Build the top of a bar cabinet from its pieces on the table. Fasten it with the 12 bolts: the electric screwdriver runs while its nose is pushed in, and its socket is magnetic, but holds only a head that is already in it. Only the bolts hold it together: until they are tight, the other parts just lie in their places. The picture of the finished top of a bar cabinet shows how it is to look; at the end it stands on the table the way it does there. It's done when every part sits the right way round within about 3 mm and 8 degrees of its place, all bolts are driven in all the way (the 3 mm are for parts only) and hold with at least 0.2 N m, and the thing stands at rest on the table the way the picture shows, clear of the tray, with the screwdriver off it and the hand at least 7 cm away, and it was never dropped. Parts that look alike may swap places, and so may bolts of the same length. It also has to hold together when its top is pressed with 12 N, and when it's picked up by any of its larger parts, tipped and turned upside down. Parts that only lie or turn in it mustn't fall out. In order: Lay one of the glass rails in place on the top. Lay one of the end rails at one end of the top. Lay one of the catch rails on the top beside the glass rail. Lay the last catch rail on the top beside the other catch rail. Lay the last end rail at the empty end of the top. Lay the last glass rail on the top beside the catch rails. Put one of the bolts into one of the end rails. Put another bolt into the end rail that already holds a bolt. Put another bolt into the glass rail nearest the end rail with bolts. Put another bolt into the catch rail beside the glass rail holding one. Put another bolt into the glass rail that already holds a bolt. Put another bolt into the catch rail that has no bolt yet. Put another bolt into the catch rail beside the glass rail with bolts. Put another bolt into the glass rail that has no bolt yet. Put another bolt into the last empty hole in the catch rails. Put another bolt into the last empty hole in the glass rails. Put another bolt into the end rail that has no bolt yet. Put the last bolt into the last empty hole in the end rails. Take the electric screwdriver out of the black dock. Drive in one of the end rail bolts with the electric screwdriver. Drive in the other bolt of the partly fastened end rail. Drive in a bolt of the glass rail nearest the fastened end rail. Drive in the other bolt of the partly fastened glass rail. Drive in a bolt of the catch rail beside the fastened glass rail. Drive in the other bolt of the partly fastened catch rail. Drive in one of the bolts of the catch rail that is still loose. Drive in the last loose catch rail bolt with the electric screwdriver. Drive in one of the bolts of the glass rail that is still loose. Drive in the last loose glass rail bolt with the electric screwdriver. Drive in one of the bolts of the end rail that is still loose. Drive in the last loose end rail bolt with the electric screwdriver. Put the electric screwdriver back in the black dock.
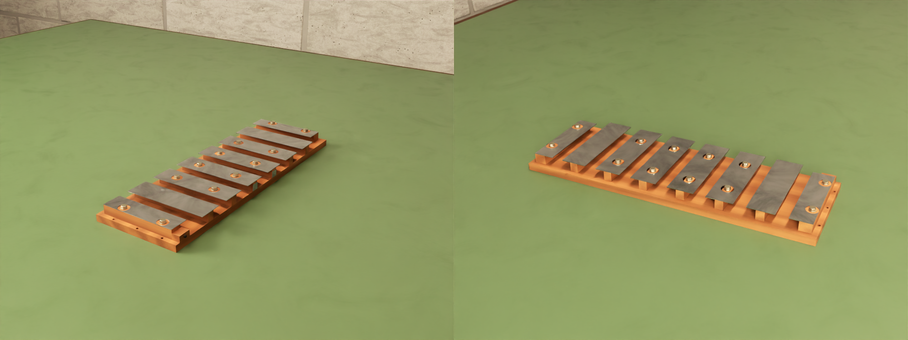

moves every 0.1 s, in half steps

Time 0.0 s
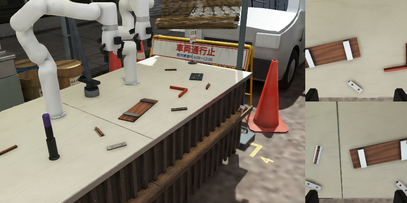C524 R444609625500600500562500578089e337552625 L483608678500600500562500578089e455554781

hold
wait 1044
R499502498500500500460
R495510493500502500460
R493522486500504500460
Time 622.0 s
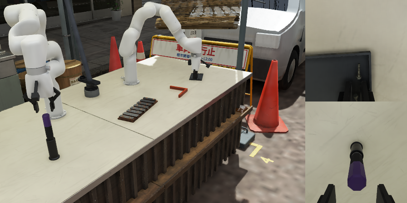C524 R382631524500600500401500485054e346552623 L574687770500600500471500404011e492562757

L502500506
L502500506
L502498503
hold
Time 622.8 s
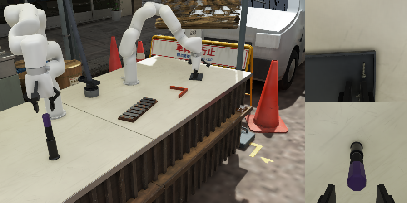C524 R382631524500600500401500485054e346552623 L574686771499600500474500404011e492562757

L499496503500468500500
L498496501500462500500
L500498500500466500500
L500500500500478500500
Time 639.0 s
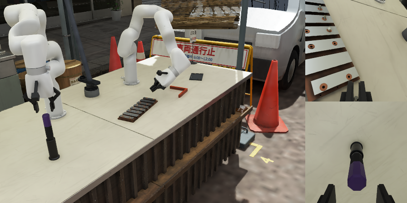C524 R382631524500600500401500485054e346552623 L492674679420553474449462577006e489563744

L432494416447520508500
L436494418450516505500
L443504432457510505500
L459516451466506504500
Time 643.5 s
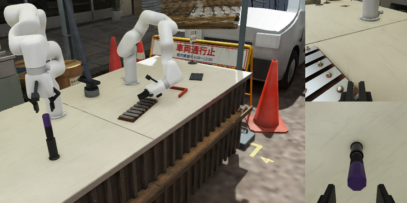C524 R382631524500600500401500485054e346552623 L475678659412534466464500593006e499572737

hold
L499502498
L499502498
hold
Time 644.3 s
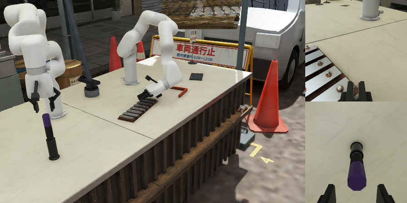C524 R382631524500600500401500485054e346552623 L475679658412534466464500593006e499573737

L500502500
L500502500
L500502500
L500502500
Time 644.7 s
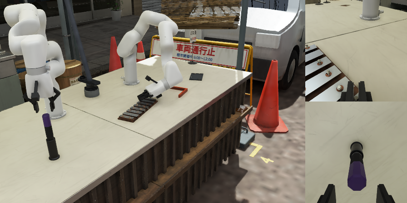C524 R382631524500600500401500485054e346552623 L475679658412534466464500593006e499573736

hold
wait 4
Le510504510
hold
hold
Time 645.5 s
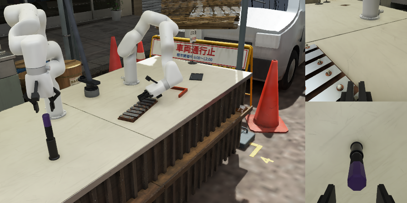C524 R382631524500600500401500485054e346552623 L475680659412534466464500593006e500573738

hold
L500502500
hold
hold
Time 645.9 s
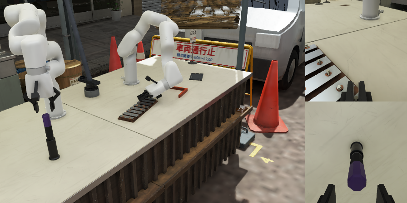C524 R382631524500600500401500485054e346552623 L475680658412534466464500593006e501574738

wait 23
L500502500
hold
L500504500
hold
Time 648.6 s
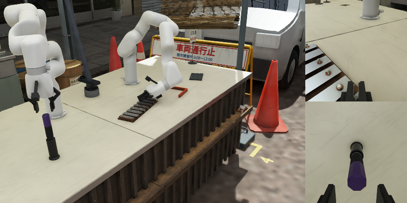C524 R382631524500600500401500485054e346552623 L475680658412534466464500593006e501574738

hold
hold
hold
hold
hold
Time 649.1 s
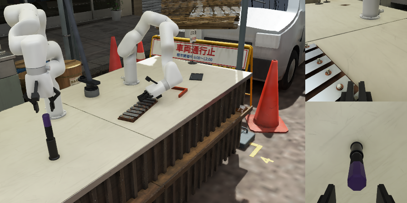C524 R382631524500600500401500485054e346552623 L475680658412534466464500593006e501574737

Le505502507
hold
hold
L500500500
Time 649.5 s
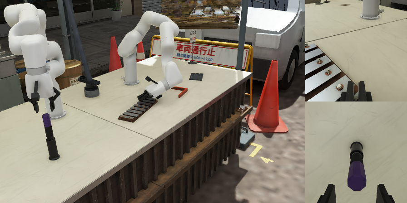C524 R382631524500600500401500485054e346552623 L475680658412534466464500593006e502574738

hold
hold
hold
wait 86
L500502500
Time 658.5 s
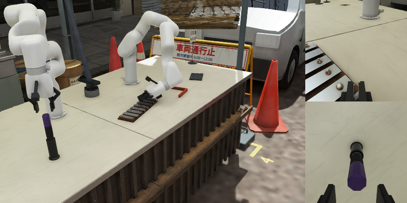C524 R382631524500600500401500485054e346552623 L475680658412534466464500593006e502574738

L501506502
L501508502500500500515
L502506499500500500507
hold
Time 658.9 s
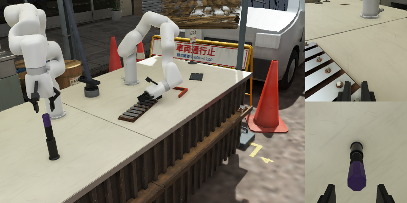C524 R382631524500600500401500485054e346552623 L475682658412534466464500593016e502575738

L500500500
L501490502
L501466502504498499500
L507456507513492501500
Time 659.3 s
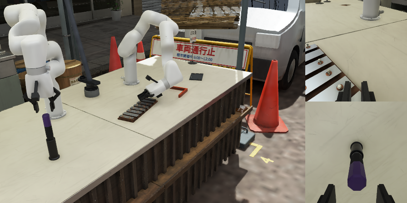C524 R382631524500600500401500485054e346552623 L475677659413535466463498593013e501573739

L518468522529486504505
L532490539546478507500
L545498547559470508500
L549502554567464509500
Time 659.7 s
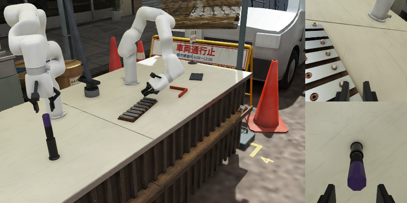C524 R382631524500600500401500485054e346552623 L483675667418544464447464577018e493566743

L553502556570460510497
L550502555568458511500
L551504557567454512500
L553504556566452511500
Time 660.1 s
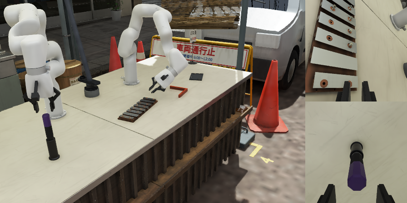C524 R382631524500600500401500485054e346552623 L494675679425556463434430528015e487561746

L553502556566452511500
L551500552563450510500
L553502556561446511500
L550502555558444511500
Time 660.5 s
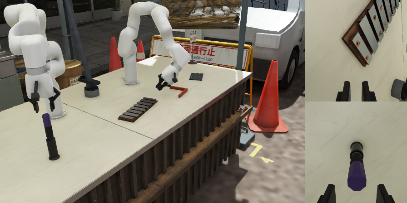C524 R382631524500600500401500485054e346552623 L505676691434567465441425469015e481558749

L551504557557442512500
L553504556556440510500
L551506557553440510500
L554502553552440508500
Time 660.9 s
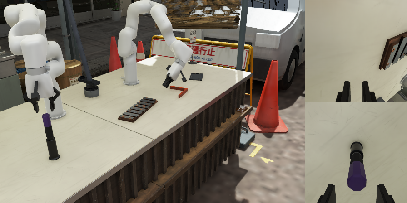C524 R382631524500600500401500485054e346552623 L517676704445576466472445421015e478556752

L552502554550438509500
L552502554550434509500
L550502555547432509500
L549502554543432507500
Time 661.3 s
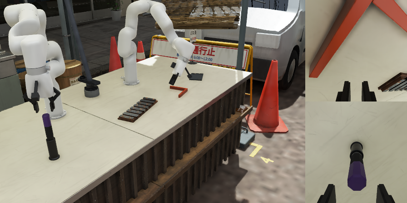C524 R382631524500600500401500485054e346552623 L528677716455584470520477405015e477555754

L550502555542430505500
L549502556541428506500
L550502555539426507500
L553504556537426504500
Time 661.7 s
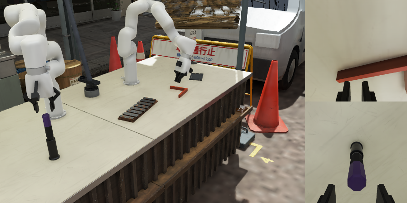C524 R382631524500600500401500485054e346552623 L538677727466591475568505427015e477555755

L552504554534426503500
L554500557534422503500
L553500556533422502500
L552502554530424501500
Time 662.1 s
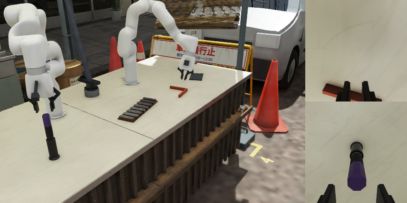C524 R382631524500600500401500485054e346552623 L550678740477596481596519478015e478556756

L549504554527424501500
L553502556525422497500
L550504555522422497500
L550502558521420495500
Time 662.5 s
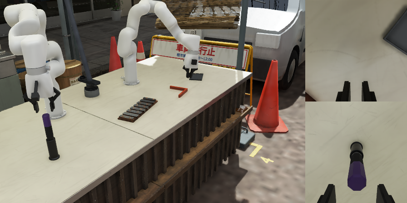C524 R382631524500600500401500485054e346552623 L561678752487598488591517539015e482557755

L549502556521420495500
L549502554518420495500
L549502554516422491500
L545508551513428491500
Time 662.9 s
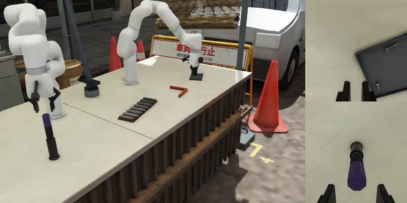C524 R382631524500600500401500485054e346552623 L572679764497600496553505584015e486559753

L535520537510446493500
L524528525507464495500
L512528514503482498500
L503522505502492499500
